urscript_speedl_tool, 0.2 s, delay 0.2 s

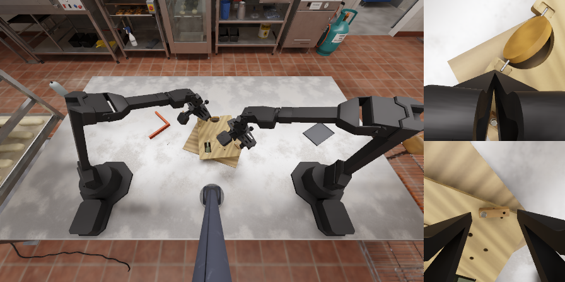R 123 585 325, 0 100 0, 52 0 -86, 46. L -38 603 499, 27 94 21, 62 0 -78, 0. Head 0 60. Camera 1412, 0 87 50, 100 0 0

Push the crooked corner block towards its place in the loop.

speedl(in_tool([-0.001, -0.002, 0.003, 0.00, 0.00, 0.00]), a=5) # right
rq_move(76) # right
speedl(in_tool([0.000, 0.000, 0.000, 0.00, 0.00, 0.00]), a=5) # left
rq_move(255) # left
set_head([0.00, 0.00])
